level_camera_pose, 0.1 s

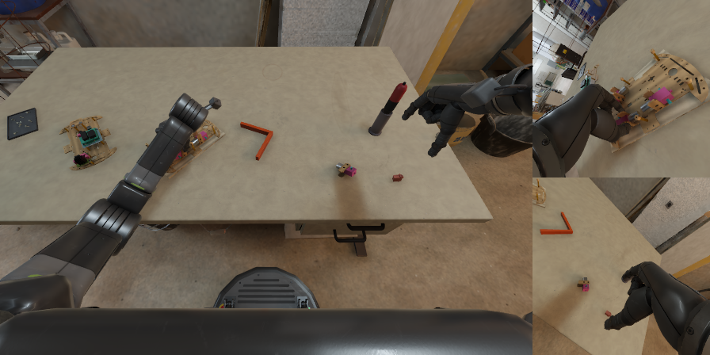R 330 330 320, 0 100 0, -17 0 98, 63, tips 15 -6 124, 15 100 125, 6 43 74, -10 40 66, -21 39 59. L -284 534 456, -14 99 -8, 77 6 -63, 11, tips 15 -29 124, 16 -63 126, 6 -45 63, -10 -42 56, -22 -42 51. Base. Head 0 55. Camera 587, 0 85 53, 100 0 0
R583583330500600500483500598063t500500500i500500500m500500500r500500500l500500500 L429634364486599492577506437011t500500500i500500500m500500500r500500500l500500500 B500500500 E500500

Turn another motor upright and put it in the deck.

R582583330500600500483500598063t500499500 L429634364486599492577506437000t501488497i502511496r500501500
